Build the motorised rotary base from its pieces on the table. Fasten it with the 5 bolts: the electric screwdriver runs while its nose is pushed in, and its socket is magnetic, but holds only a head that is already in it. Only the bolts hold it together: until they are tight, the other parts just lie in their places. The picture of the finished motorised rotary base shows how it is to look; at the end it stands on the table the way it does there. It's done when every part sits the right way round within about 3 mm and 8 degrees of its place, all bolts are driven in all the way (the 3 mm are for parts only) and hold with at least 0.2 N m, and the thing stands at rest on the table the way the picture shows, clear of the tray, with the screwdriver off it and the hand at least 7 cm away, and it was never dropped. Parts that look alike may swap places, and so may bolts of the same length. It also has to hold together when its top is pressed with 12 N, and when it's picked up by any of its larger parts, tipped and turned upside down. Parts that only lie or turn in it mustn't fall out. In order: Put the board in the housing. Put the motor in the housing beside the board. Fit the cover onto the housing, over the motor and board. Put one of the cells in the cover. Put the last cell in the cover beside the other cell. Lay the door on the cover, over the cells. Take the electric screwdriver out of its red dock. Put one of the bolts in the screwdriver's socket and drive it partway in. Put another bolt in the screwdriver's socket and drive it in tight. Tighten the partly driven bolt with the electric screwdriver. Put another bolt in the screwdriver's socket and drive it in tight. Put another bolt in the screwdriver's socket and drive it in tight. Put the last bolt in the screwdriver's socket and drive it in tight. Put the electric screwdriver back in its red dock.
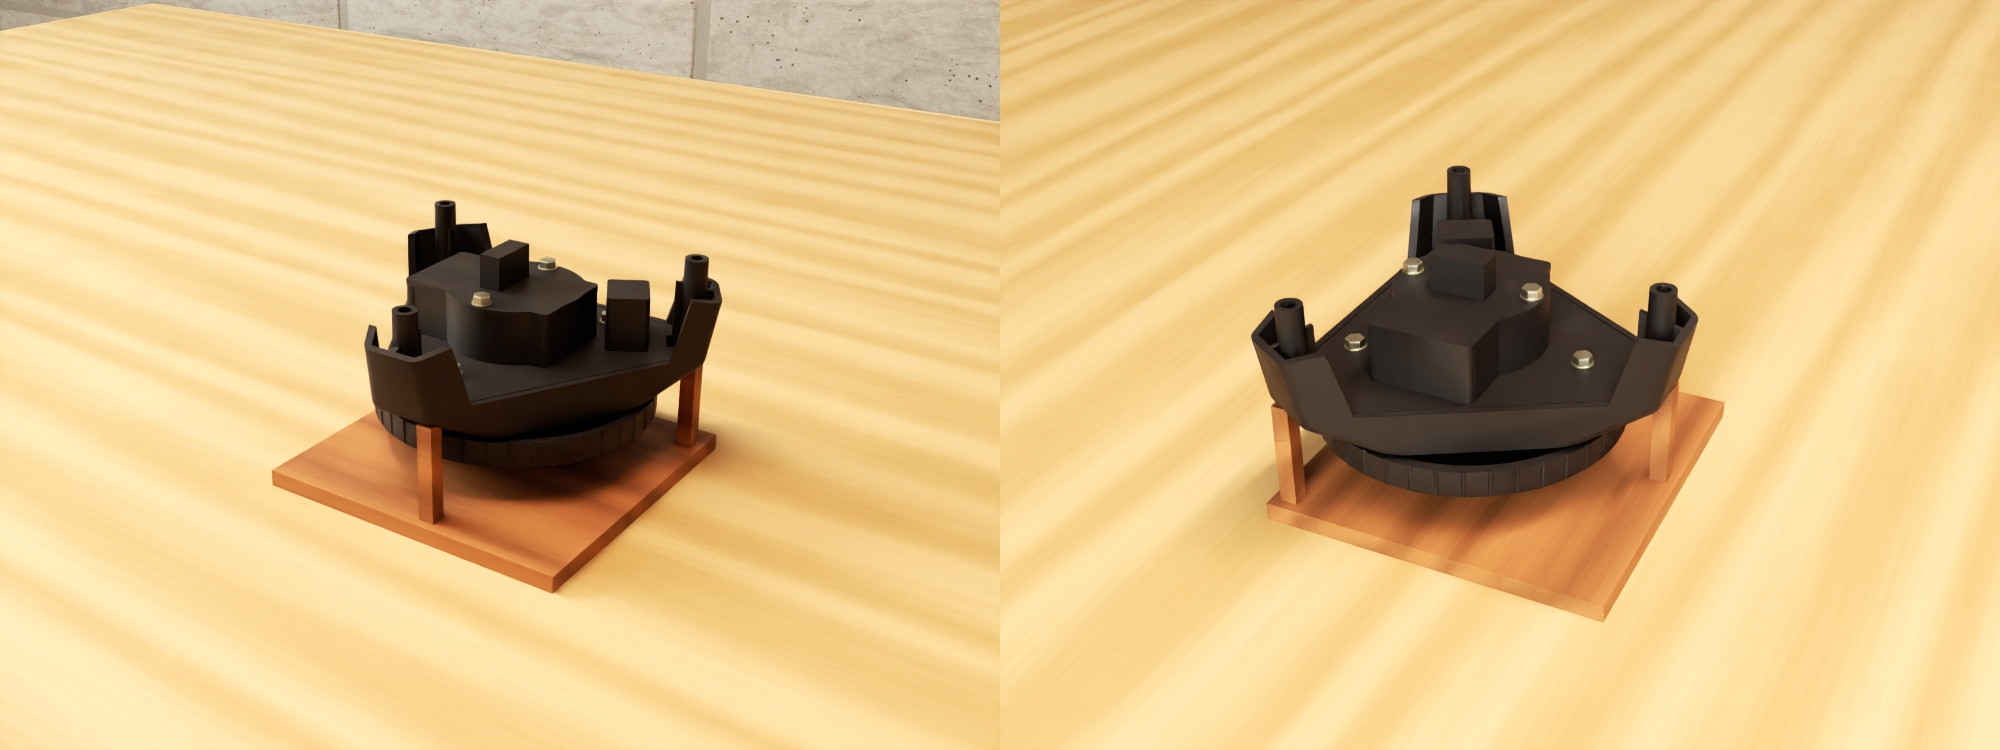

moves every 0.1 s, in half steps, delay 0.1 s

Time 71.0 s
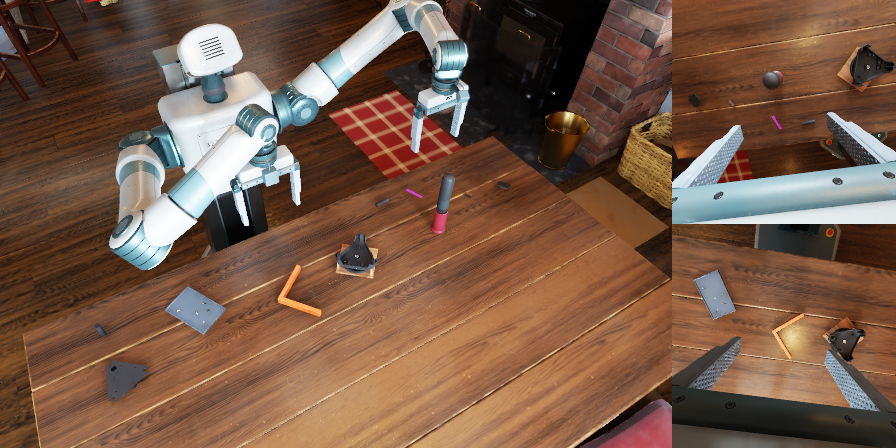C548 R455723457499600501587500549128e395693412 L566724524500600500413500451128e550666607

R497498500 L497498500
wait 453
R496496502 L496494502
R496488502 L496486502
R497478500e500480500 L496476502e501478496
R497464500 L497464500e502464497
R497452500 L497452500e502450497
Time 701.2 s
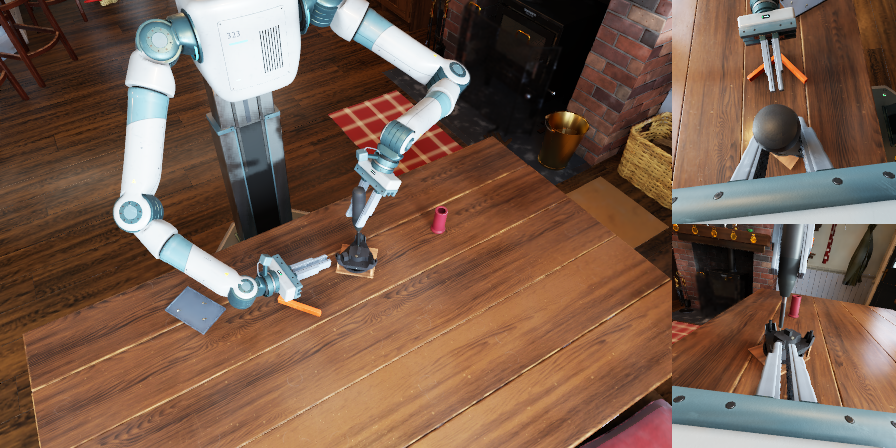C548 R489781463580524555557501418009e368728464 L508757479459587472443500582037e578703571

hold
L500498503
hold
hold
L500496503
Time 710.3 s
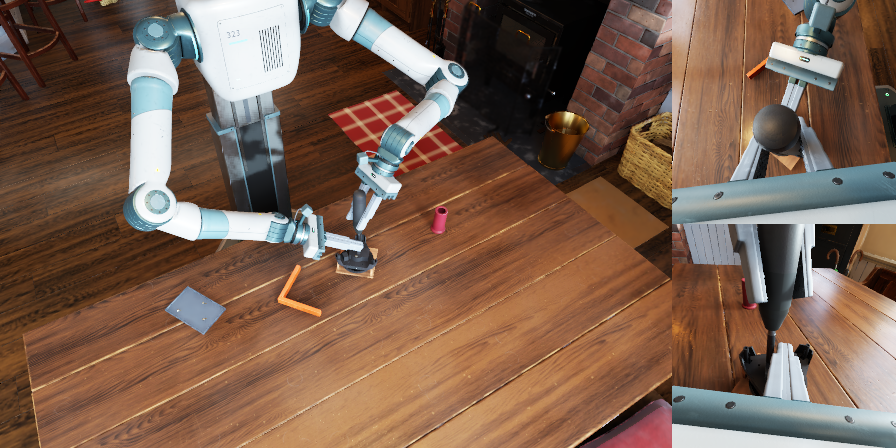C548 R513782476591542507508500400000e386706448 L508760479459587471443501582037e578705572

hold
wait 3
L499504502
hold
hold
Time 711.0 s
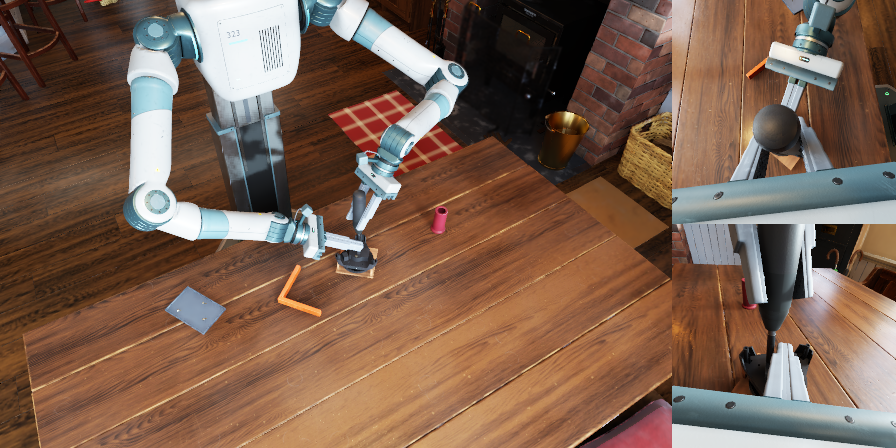C548 R513782476591542507508500400000e386706448 L508760479460587471443501582037e578705572

hold
hold
hold
hold
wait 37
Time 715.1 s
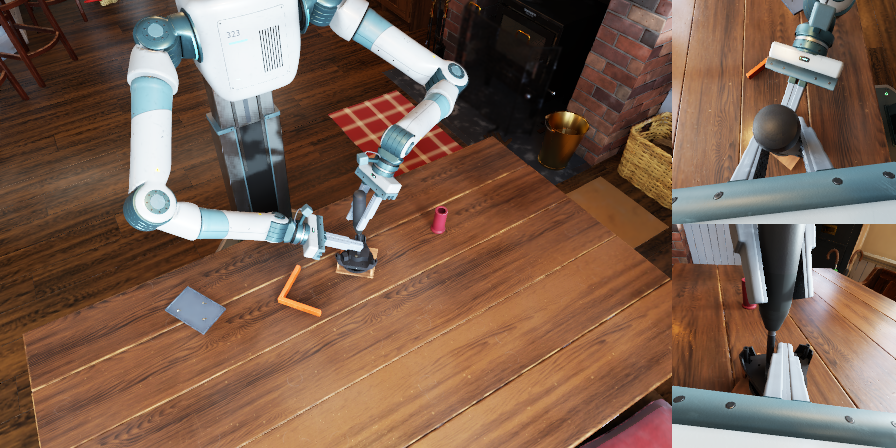C548 R513782476591542507508500400000e386706448 L508760479459587471443501582037e578705572

hold
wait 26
L498502503
L498498503
L498496503
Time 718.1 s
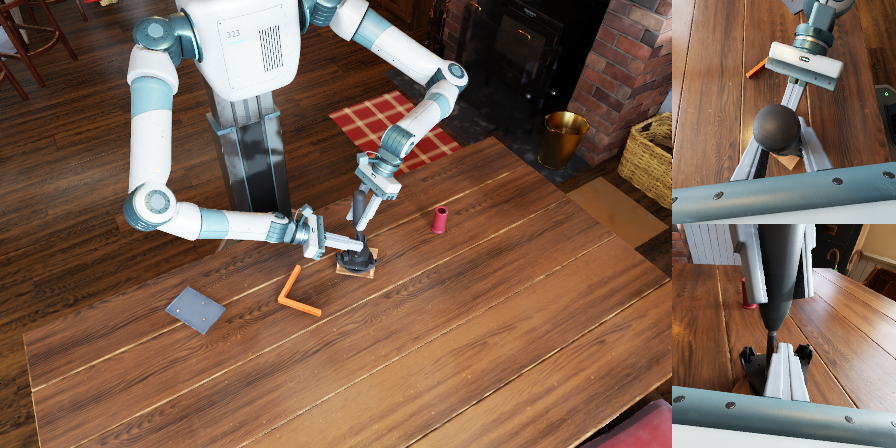C548 R513782476591542507508500400000e386706448 L508760479459587471443501582037e578705572

L499492502
L499488502
L499484502
L499480502
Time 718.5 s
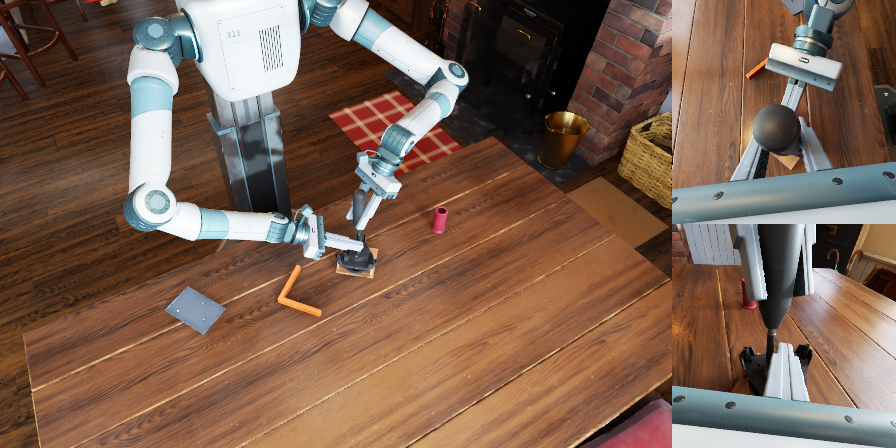C548 R514782476591542507508500400000e386706448 L508759479459587471443501582037e578704572

L499470502
L498462503
L499456502
L499450502
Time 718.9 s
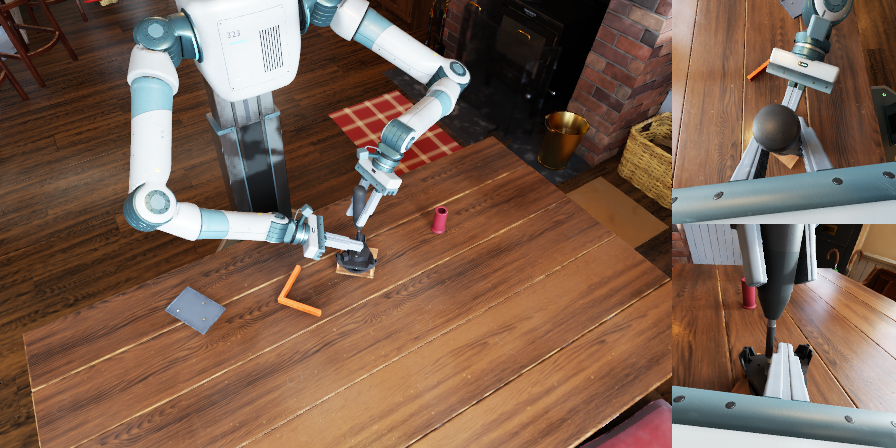C548 R514782476591542507508500400000e386706448 L508755479459587472443500582037e579703571

L498448499
L496452495
L495462487
L491472474
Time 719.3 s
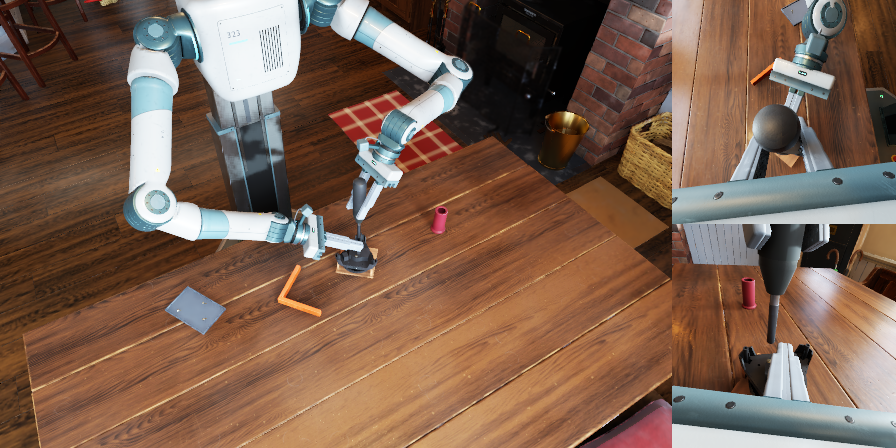C548 R514782476591542507508500400000e386706448 L508748479459587472443500582037e580700569

L491484464
L490492459
L489502460
L493516468
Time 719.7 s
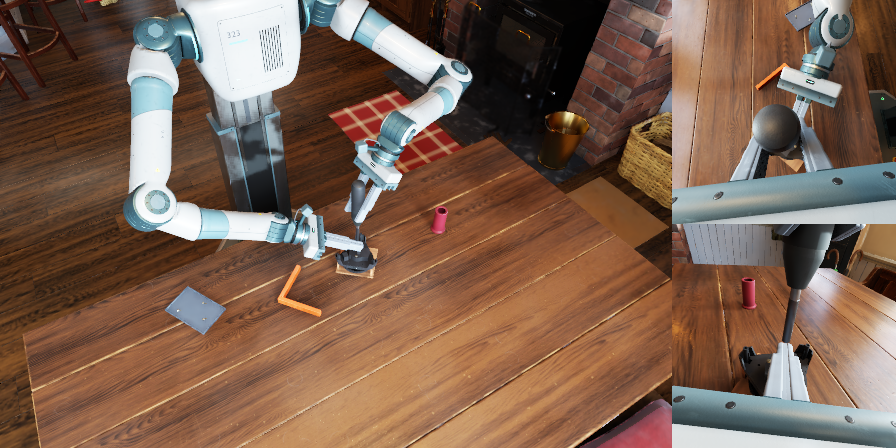C548 R514782476591542507508500400000e386706448 L507746473459587472443500582037e578699564

L495528479
L497538490
L500540497
L499540502
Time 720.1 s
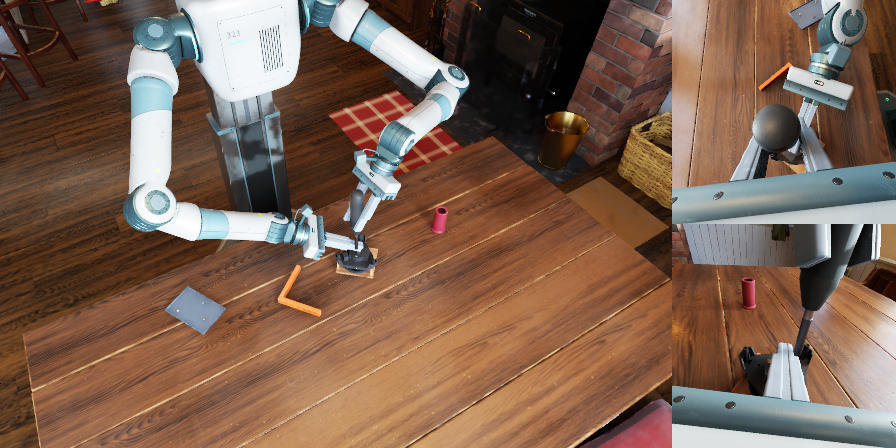C548 R514782476591542507508500400000e386706448 L506751469459587472443500582037e576701561

L500532503
L499522502
L499510502
hold
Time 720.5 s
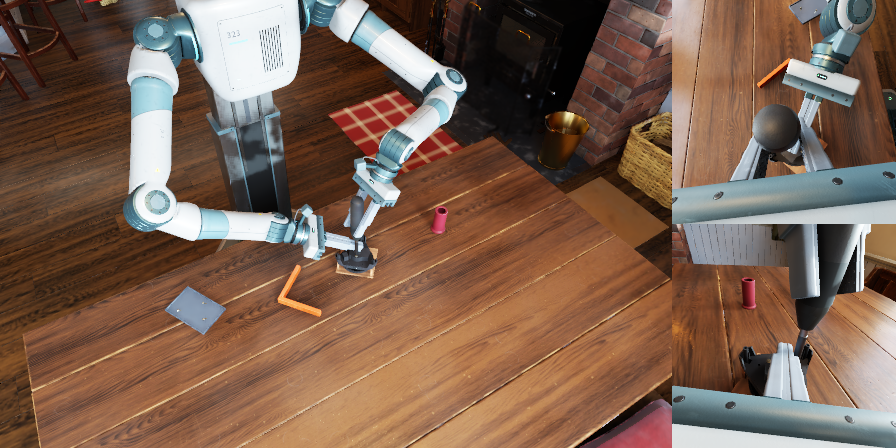C548 R514782476591542507508500400000e386706448 L506756469459587472443500582037e575704562

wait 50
L499498502
hold
L499500502
L499500502
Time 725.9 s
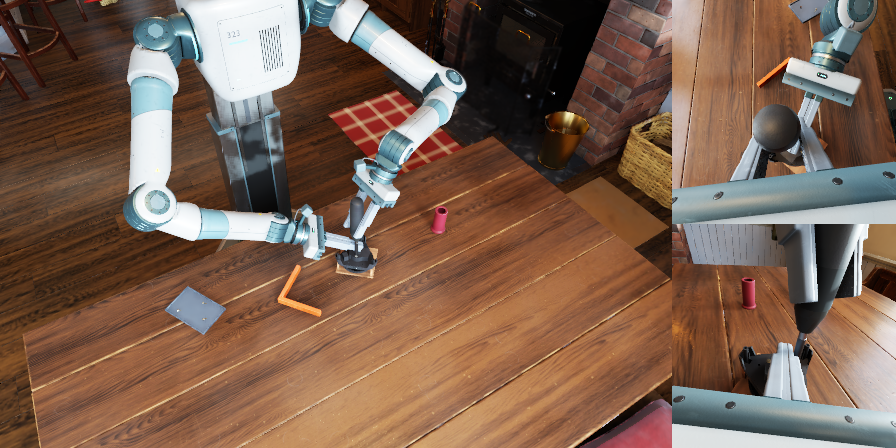C548 R514782476591542507508500400000e386706448 L506757469459587472443500582037e574704562

L499502502
L499502502
L499502502
L499502502
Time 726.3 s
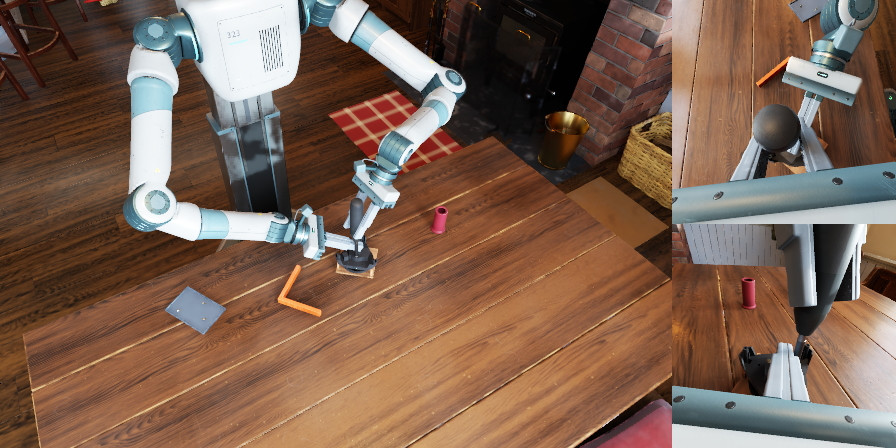C548 R514782476591542507508500400000e386706448 L506758469459587472443500582037e574705562

L499502502
L499502502
L499504502
L499502502
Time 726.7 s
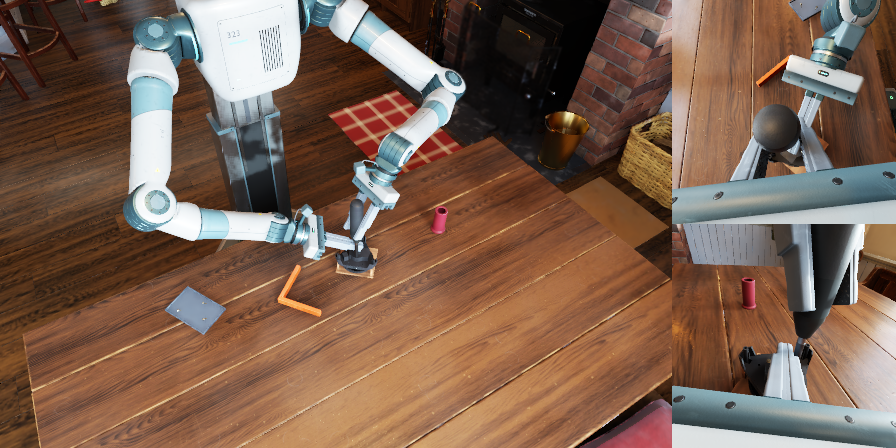C548 R514782476591542507508500400000e386706448 L506759469460587472443501582037e574705563

L499504502
L499506502
hold
hold
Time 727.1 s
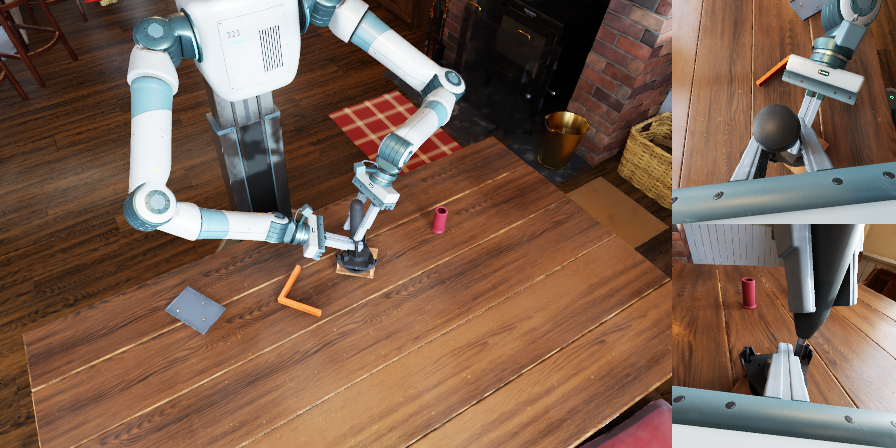C548 R513782476591542507508500400000e386706448 L506759469460587472443501582037e574705563

L499504502
hold
hold
hold
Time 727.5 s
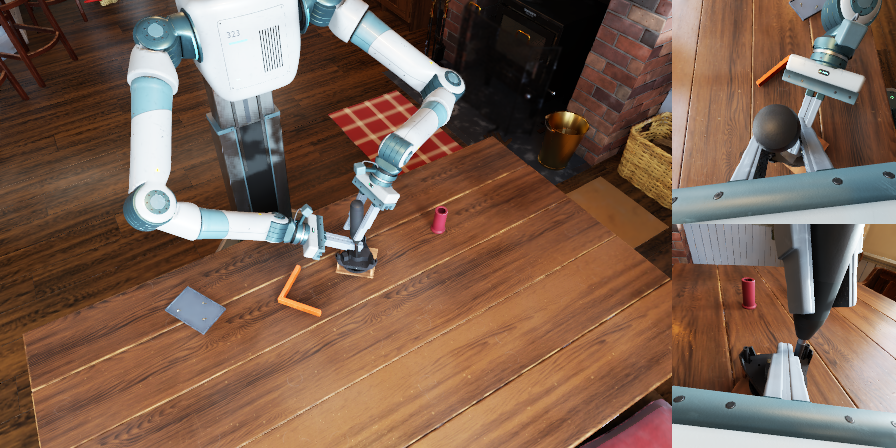C548 R513782476591542507508500400000e386706448 L506759469459587472443501582037e574705563

L498504503
hold
hold
L499504502
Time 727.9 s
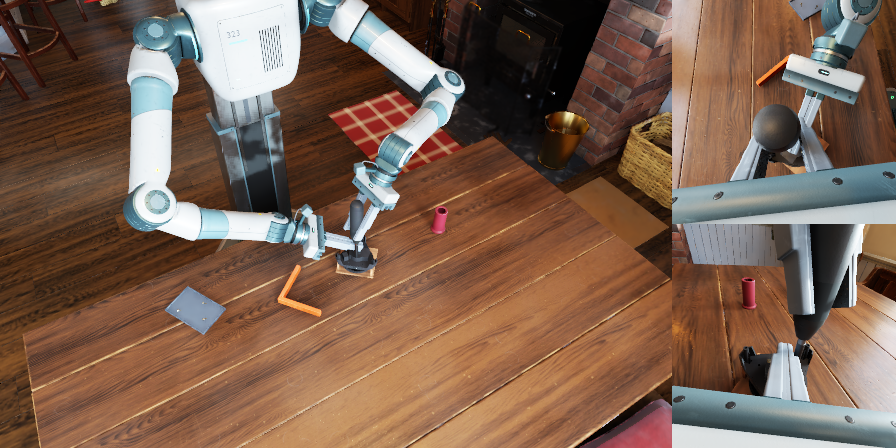C548 R513782476591542507508500400000e386706448 L506759469460587471443501582037e574705563

hold
L499504502
hold
hold
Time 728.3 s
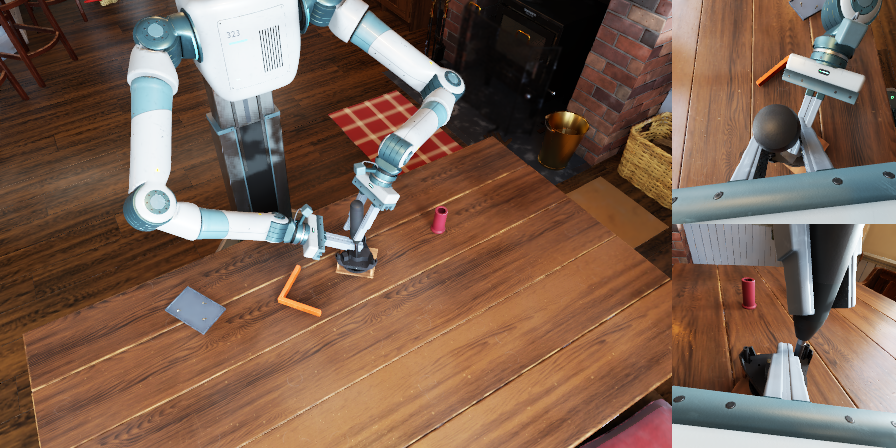C548 R513782476591542507508500400000e386706448 L506759469460587471443501582037e574706563

hold
hold
hold
hold
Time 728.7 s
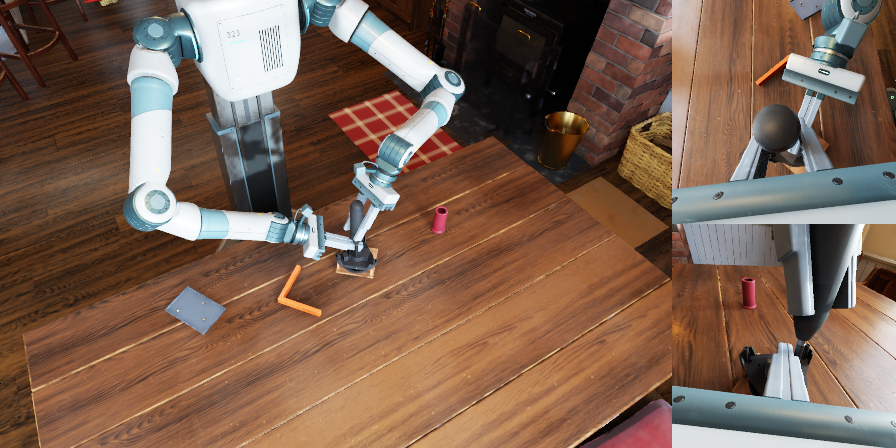C548 R513782476591542507508500400000e386706448 L506760469460587471443501582037e574706563

L498504503
hold
hold
hold
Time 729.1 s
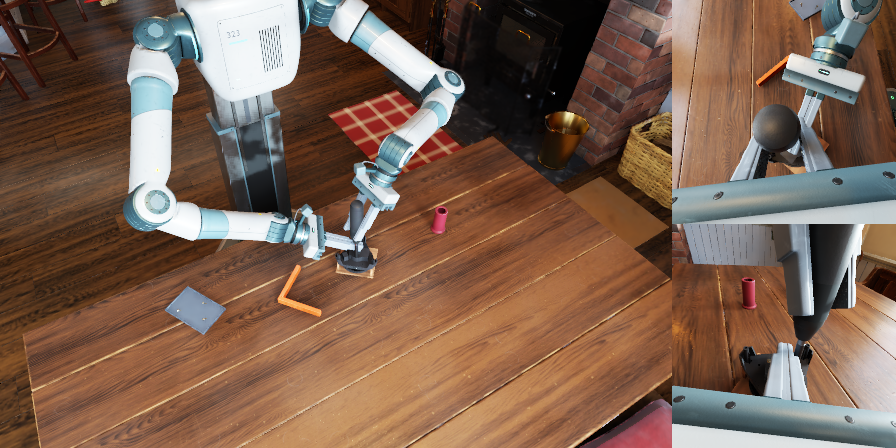C548 R513782476591542507508500400000e386706448 L506760469459587471443501582037e574706563

L499504502
hold
L499506502
hold
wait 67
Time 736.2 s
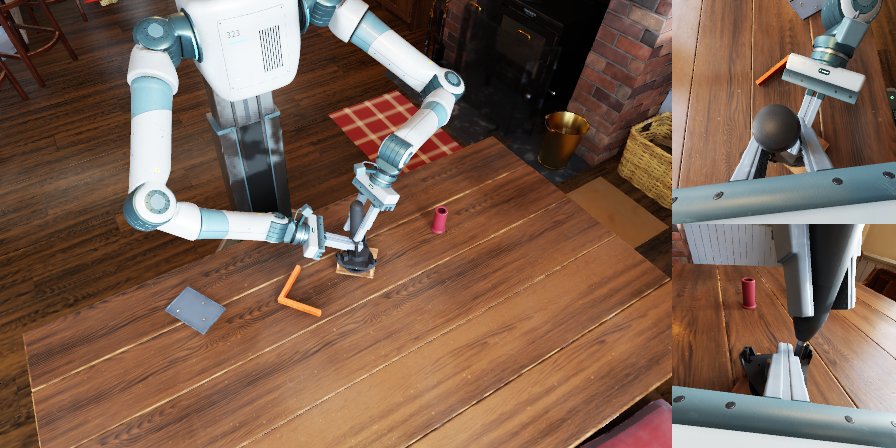C548 R513782476591542507508500400000e386706448 L506760469459587472443501582037e574706563

hold
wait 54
L499502502
L499498502
L499494502
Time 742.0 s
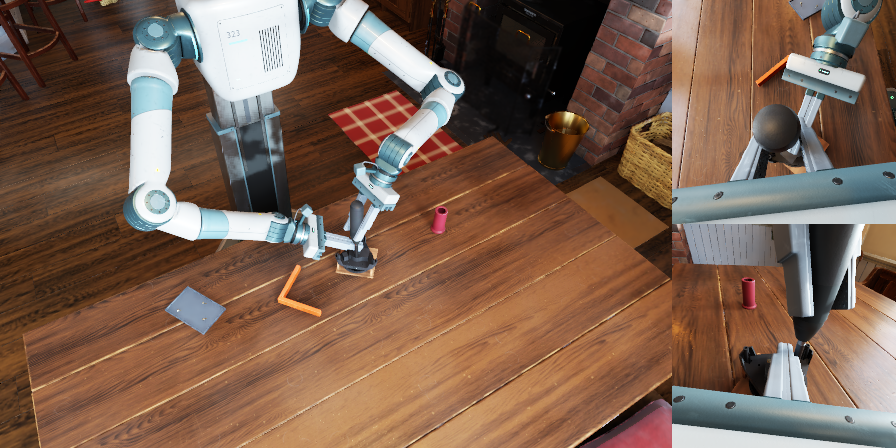C548 R513782476591542507508500400000e386706448 L506760469459587472443501582037e574706563

L500492503
L500490503
L500486503
L499480502
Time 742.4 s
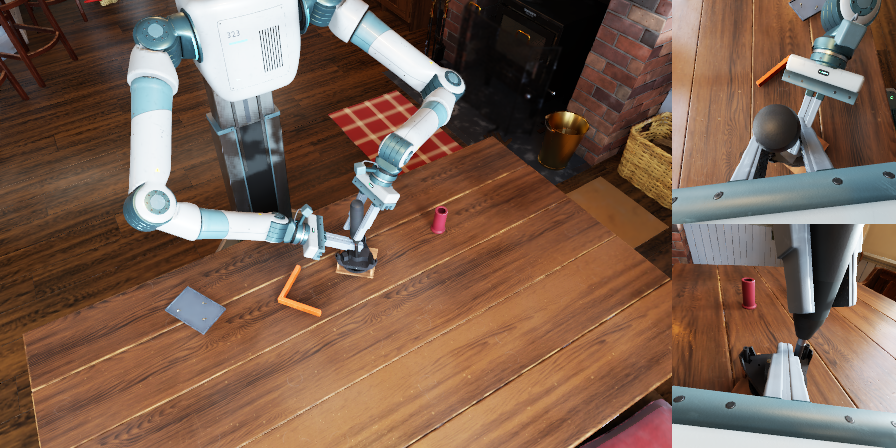C548 R513782476591542507508500400000e386706448 L506759469459587471443500582037e574705563

L499474502
L499472502
R496504502 L498472503
R496502502 L499472502
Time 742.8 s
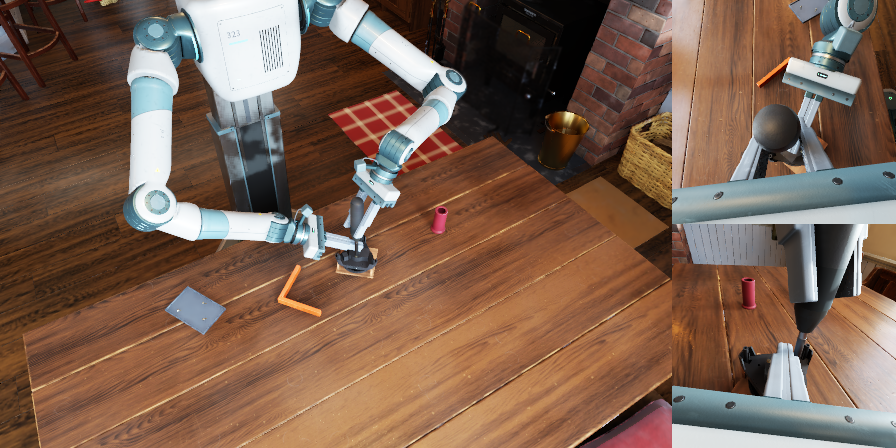C548 R513782476591542507508500400000e386706448 L506756469459587472443500582037e575704562

R486492502 L499470502
R474482501 L499468502
R457468499 L499468502
R442458498500500500514 L498468503
